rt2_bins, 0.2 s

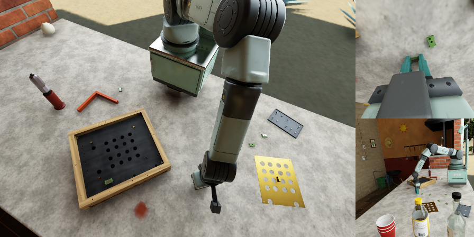R 436 296 15, 0 0 -100, -65 76 0, 23. Camera 604 231 644, -51 -19 -84, -44 89 6

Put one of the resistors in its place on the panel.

0 128 128 128 128 128 128 210
